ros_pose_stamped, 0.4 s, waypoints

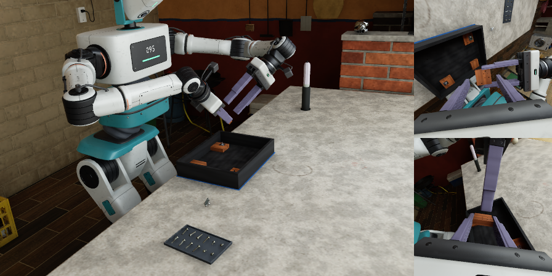R 430 -7 194, 0 77 -64, 87 -32 -38, 54. L 455 28 219, -49 -56 -67, -1 -77 64, 79. Base. Camera 1050 -1151 637, -48 80 -38, 87 49 -5
right_pose: {position: {x: 0.4302, y: -0.0069, z: 0.1940}, orientation: {x: -0.785, y: -0.453, z: -0.213, w: 0.365}}
right_gripper: {position: 0.0538}
left_pose: {position: {x: 0.4551, y: 0.0285, z: 0.2185}, orientation: {x: 0.909, y: -0.090, z: -0.239, w: 0.329}}
left_gripper: {position: 0.0790}
base: {forward: 0.0000, left: 0.0000, turn_left: 0.000}

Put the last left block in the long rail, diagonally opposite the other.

right_pose: {position: {x: 0.4302, y: -0.0073, z: 0.1939}, orientation: {x: -0.785, y: -0.453, z: -0.212, w: 0.365}}
right_gripper: {position: 0.0427}
left_pose: {position: {x: 0.4542, y: 0.0274, z: 0.2175}, orientation: {x: 0.909, y: -0.089, z: -0.239, w: 0.329}}
left_gripper: {position: 0.0739}
base: {forward: 0.0000, left: -0.0001, turn_left: 0.000}
